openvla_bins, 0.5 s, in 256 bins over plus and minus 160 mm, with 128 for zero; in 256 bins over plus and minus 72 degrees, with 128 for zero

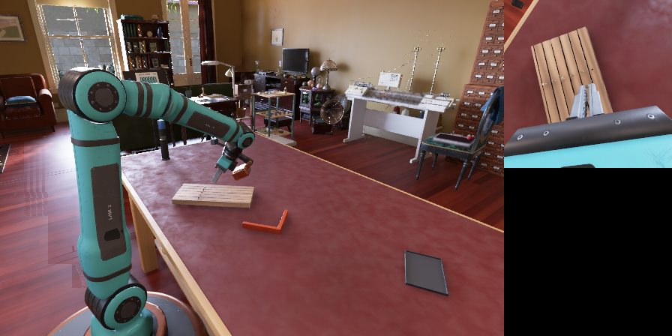R -151 44 1224, -50 76 42, 19 -38 91, 6. Base. Camera 578, 0 -92 -38

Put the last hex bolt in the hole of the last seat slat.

110 136 144 129 121 130 11 128 128 128
